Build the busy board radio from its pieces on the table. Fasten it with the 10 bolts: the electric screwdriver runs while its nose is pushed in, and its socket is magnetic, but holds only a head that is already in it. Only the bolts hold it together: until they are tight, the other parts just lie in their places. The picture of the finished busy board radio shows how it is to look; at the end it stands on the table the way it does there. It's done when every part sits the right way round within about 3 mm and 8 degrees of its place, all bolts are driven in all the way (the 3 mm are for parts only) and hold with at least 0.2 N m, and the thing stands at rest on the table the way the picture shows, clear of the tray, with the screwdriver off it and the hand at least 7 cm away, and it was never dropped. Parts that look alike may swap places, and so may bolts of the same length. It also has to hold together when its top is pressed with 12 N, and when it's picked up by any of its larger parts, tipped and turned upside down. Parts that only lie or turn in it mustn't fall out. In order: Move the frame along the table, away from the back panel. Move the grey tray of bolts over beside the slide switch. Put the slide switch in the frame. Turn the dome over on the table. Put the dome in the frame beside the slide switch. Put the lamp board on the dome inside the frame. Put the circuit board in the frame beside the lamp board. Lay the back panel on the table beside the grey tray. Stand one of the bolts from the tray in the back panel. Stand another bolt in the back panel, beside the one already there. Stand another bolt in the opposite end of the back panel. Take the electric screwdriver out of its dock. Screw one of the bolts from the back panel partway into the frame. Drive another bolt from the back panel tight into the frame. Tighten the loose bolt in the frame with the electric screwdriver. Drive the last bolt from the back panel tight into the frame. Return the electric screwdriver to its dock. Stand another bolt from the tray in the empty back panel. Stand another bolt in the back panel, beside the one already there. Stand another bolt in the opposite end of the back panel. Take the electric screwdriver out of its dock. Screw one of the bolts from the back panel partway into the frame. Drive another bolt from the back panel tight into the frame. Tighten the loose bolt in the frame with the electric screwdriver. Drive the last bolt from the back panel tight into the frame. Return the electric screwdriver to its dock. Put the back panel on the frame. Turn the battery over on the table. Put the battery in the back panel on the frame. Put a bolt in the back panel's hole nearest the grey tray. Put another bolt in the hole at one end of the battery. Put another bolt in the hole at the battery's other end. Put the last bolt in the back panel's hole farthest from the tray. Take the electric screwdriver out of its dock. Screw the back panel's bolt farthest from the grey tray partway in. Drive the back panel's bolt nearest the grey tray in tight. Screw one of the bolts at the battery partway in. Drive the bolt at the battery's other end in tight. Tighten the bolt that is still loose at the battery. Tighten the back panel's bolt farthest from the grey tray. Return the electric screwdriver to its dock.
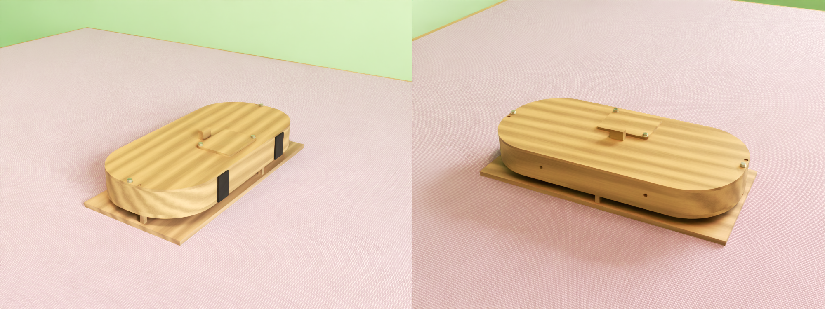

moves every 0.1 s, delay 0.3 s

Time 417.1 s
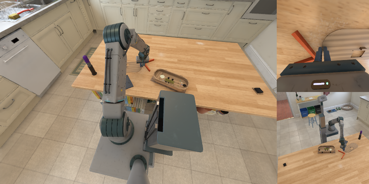C559 R507657430496597522401498488006e478552350 E420558

hold
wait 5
R500501500
R500502500
hold
hold
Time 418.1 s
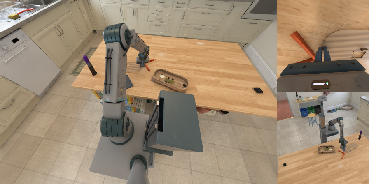C559 R507658430496597522401498488006e478553350 E420558

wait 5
R500500500500500500514
R500500500500500500509
hold
hold
hold
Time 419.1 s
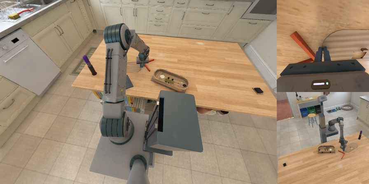C559 R507659430496597522401498488020e478553350 E420558

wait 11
R500496500
R500489500
R497479496497504500500
R492471490492510499500
R485469483486516499500
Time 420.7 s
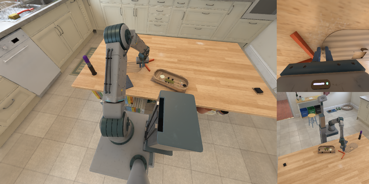C559 R507659430496597522401498488015e478553350 E420558

R479472478481521500496
R477477475479525502500
R476481474478526504500
R477487473478526506506
R477493473478526508500
